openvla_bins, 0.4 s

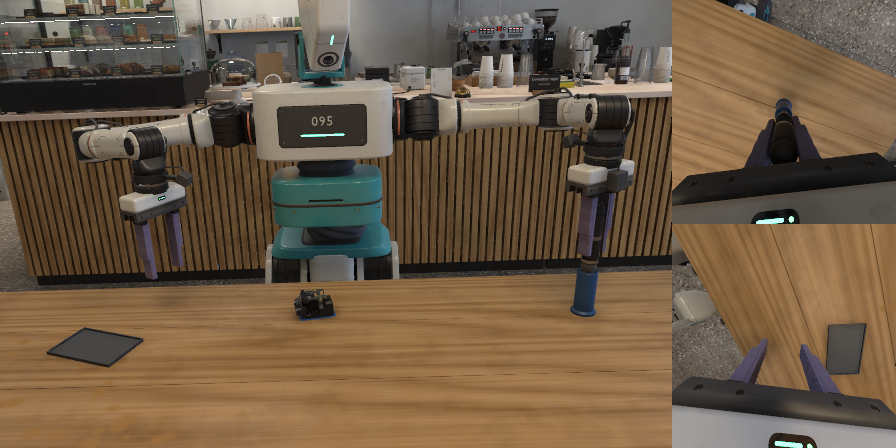R -358 89 1147, 4 94 33, -52 30 -80, 60. L 499 44 1071, 4 94 33, 88 -19 44, 30. Base. Camera 552, -4 -94 -33

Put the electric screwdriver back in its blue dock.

128 128 128 128 128 128 120 128 133 130 128 128 128 100 128 128 128
